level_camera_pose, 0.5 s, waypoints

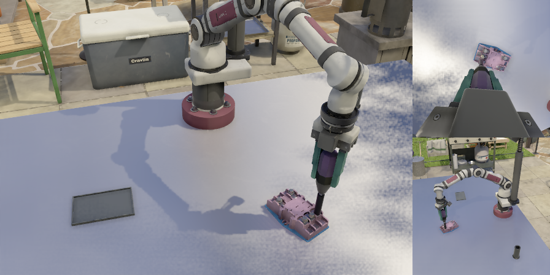R 247 599 665, -1 100 1, -78 -1 62, 34. Camera 744, -1 59 80, 100 1 0
R562650416499600501422499562034

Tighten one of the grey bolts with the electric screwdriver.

R562648416499600501422499562024
